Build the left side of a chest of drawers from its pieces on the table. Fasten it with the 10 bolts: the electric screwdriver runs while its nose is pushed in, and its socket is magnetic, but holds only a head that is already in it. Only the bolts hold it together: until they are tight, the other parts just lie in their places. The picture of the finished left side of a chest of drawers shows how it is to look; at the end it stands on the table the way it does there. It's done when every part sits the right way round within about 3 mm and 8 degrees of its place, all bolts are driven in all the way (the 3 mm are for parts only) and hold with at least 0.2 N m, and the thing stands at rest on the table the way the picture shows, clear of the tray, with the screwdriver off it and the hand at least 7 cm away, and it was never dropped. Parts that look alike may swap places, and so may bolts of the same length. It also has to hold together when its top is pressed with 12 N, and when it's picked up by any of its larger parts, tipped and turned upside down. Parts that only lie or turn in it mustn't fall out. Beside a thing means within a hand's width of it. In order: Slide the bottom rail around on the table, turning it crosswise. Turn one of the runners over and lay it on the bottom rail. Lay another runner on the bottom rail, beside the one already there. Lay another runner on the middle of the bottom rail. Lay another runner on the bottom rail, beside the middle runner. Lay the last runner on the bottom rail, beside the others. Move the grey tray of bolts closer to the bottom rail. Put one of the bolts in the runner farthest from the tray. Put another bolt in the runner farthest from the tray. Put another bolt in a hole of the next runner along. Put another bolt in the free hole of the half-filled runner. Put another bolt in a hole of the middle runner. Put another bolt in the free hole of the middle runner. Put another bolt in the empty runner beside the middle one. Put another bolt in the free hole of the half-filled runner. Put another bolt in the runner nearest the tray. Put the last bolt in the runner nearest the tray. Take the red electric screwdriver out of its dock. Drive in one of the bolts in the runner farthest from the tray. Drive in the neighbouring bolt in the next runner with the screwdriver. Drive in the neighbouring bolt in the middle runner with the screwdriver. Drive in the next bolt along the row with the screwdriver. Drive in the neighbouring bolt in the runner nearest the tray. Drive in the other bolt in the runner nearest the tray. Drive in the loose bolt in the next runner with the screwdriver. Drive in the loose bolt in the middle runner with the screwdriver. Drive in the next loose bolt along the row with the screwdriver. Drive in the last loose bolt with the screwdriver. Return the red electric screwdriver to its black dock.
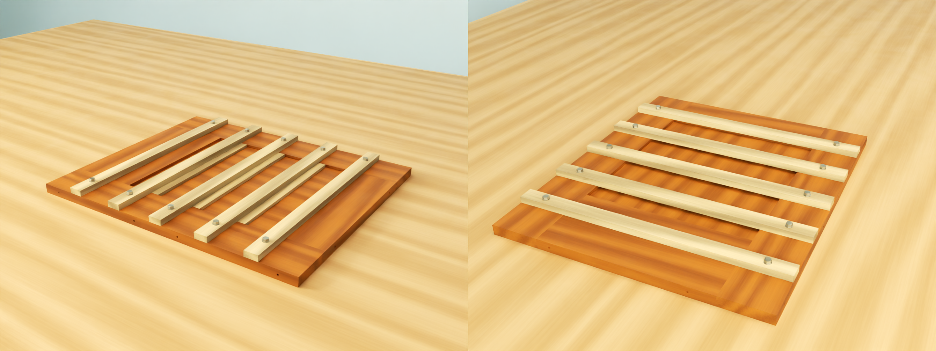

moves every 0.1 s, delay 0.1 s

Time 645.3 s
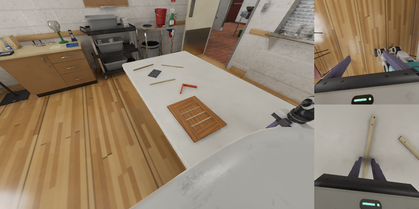C545 R657646324501600501517501402036e629546264 L383553244501600501589498546128e387499170 E472546

hold
hold
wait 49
R500500500500500500464
hold
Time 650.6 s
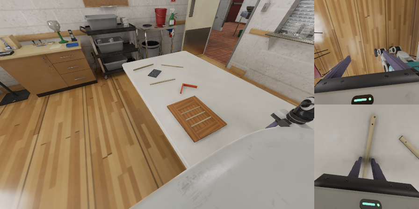C545 R657647324501600501517501402036e629546264 L383553244501600501589498546128e387499170 E472546

hold
hold
hold
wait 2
R500496500
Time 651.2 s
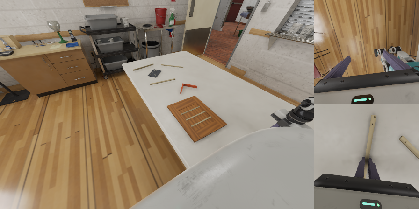C545 R657647324501600501517501402014e629546264 L383553244501600501589498546128e387499170 E472546

R500491500
R498486500
R494481501
R486479502500499500500
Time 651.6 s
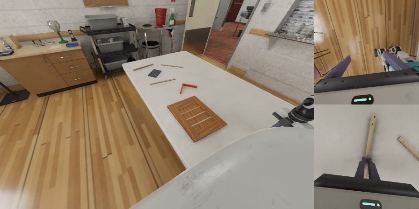C545 R657642324501600502517501402014e630544262 L383553244501600501589498546128e387499170 E472546

R475479503499498500500
R466481504499497500500e501494490
R460483505500497501500
R456483506500497501500
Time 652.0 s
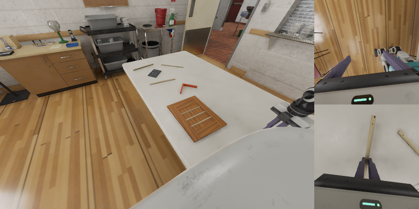C545 R645633326502600501521501402014e630540257 L383553244501600501589498546128e387499170 E472546

R454482506500496501500
R453482506500496501500e500497501
R454483506500497501500
R456483506500497501500
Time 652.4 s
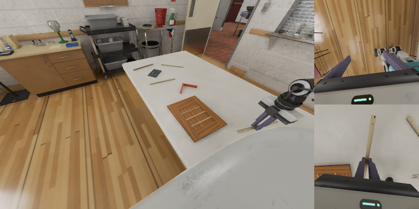C545 R628626328502600502525501403014e630538257 L383553244501600501589498546128e387499170 E472546

R457484505499496500500e500501510
R456483506499496500500
R455482507500497501500
R456484506500497501500
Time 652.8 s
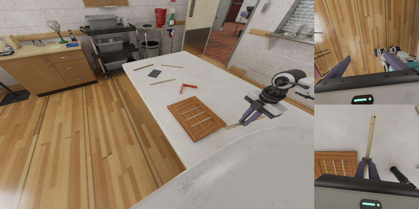C545 R608619331502600502530501405014e630539261 L383553244501600501589498546128e387499170 E472546

R457484506500496501500
R456484506499496501500e496505526
R454484507499497500500
R454483508500497500500
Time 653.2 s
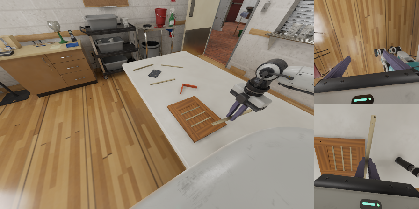C545 R589612333501600501535501406014e629539271 L383553244501600501589498546128e387499170 E472546

R455483507500496500500
R456484506500496501500
R457484506500497501500
R457483506500497500500
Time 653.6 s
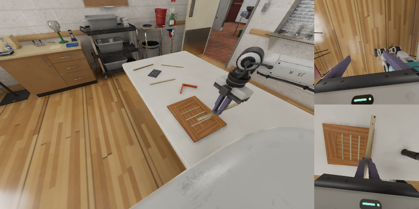C545 R567603336501600501541501409014e622540290 L383553244501600501589498546128e387499170 E472546

R456482506500496500500
R459484505500497501500
R464487505500497501500
R473490504
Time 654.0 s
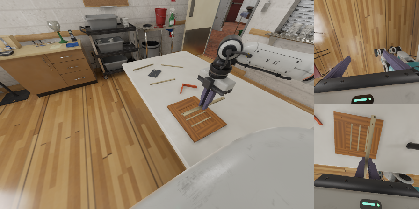C545 R551597339501600502544501410014e615540302 L383553244501600501589498546128e387499170 E472546

R482493503500499500500
R491497501500499500500
hold
hold
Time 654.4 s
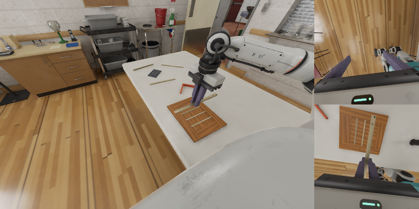C545 R542594340501600501547501412014e609540309 L383553244501600501589498546128e387499170 E472546

hold
hold
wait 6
L498502502501499499500
L496505504503497498500
